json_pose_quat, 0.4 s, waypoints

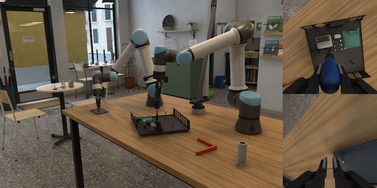R 545 -520 48, 21 37 -90, -46 -78 -43, 13. L 425 23 221, 6 -5 -100, -61 -79 0, 32. Camera 1423 1109 567, -61 -76 -22, -78 63 -3
{"right": {"position": [0.545, -0.520, 0.048], "rotation": [0.211, -0.942, 0.256, -0.057], "gripper": 0.013}, "left": {"position": [0.425, 0.023, 0.221], "rotation": [0.014, 0.946, -0.321, 0.037], "gripper": 0.032}}

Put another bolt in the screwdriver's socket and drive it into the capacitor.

{"left": {"position": [0.425, 0.023, 0.222], "rotation": [0.015, 0.946, -0.321, 0.037], "gripper": 0.000}}
